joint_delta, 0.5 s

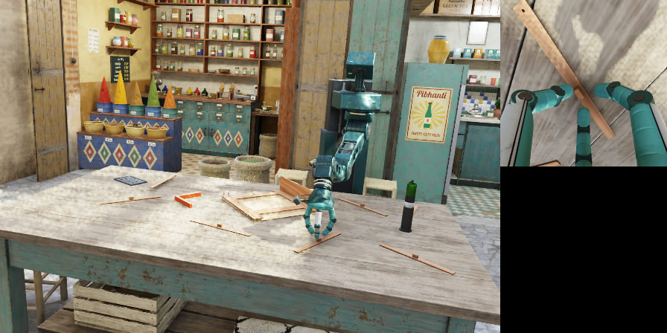R joints 28 62 50 7 -73 171, 655 -295 38, 1 0 -100, -95 32 -1, 33, tips 0 -25 152, 22 13 153, -22 13 152. Torso joints 452. Base. Camera 2060 -660 605, -97 8 -23, 7 100 5

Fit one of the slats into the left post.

R502496472506526496492t500504500i496497500m504497500 B500500500
